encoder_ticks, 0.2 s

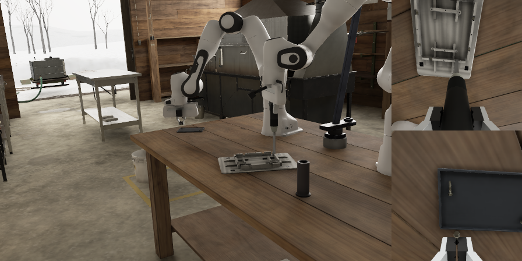R joints -53 26 8 131 -9 23 -92, 439 -725 56, 0 0 -100, -82 58 0, 2. L joints 27 -5 28 143 2 40 34, 332 -18 216, 3 0 -100, -34 -94 -1, 31. Camera 1281 1202 523, -42 -87 -24, -89 45 -6
1445,2344,2138,3538,1945,2314,999,2,2356,1992,2363,3676,2067,2505,2432,31

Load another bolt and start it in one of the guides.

1445,2344,2138,3538,1945,2314,999,0,2355,1996,2363,3677,2063,2499,2434,0
